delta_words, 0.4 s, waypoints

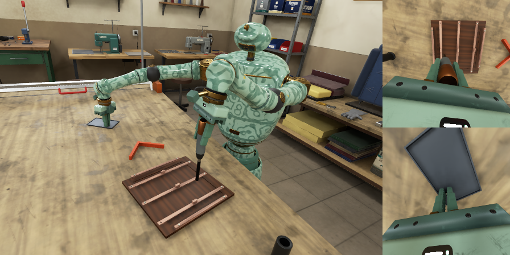R -420 583 1122, 0 100 0, 43 0 90, 7. L 56 339 603, -19 98 -9, -45 -1 89, 30. Base. Camera 598, 4 45 89, 100 -8 0

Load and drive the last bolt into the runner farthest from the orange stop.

R away 11 tipaway 0 open 7 L up 1 close 30
